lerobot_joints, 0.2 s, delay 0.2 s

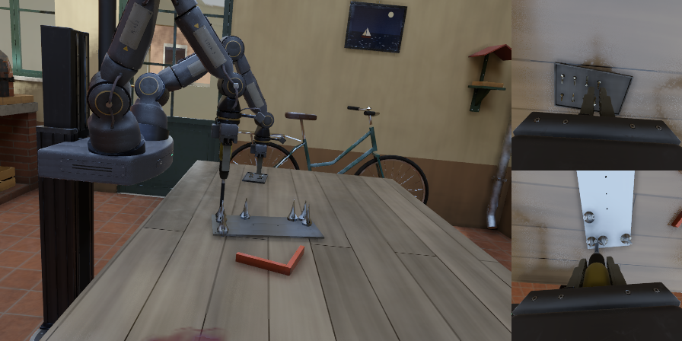R joints -18 27 -17 118 -20 39 10, 390 -194 172, -1 0 -100, 16 -99 0, 35. L joints 2 54 -28 90 6 32 157, 491 340 36, 0 0 -100, -1 -100 0, 8. Torso joints 548. Base. Camera 482 -1251 415, 0 97 -23, 100 2 9
{"right_j1.pos": -18.1, "right_j2.pos": 26.7, "right_j3.pos": -16.5, "right_j4.pos": 118.4, "right_j5.pos": -20.1, "right_j6.pos": 38.8, "right_j7.pos": 9.8, "right_grip.pos": 31, "left_j1.pos": 1.5, "left_j2.pos": 54.2, "left_j3.pos": -27.8, "left_j4.pos": 90.5, "left_j5.pos": 5.9, "left_j6.pos": 32.2, "left_j7.pos": 157.2, "left_grip.pos": 8, "t1.pos": 548.3, "forward.pos": 0.0, "left.pos": 0.0, "turn_left.pos": 0.0}

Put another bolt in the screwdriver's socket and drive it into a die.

{"right_j1.pos": -17.9, "right_j2.pos": 28.5, "right_j3.pos": -16.6, "right_j4.pos": 118.6, "right_j5.pos": -20.2, "right_j6.pos": 36.9, "right_j7.pos": 10.3, "right_grip.pos": 0, "left_j1.pos": 2.4, "left_j2.pos": 56.2, "left_j3.pos": -26.9, "left_j4.pos": 89.7, "left_j5.pos": 5.7, "left_j6.pos": 31.0, "left_j7.pos": 155.6, "left_grip.pos": 8, "t1.pos": 548.4, "forward.pos": 0.0, "left.pos": 0.0, "turn_left.pos": 0.0}
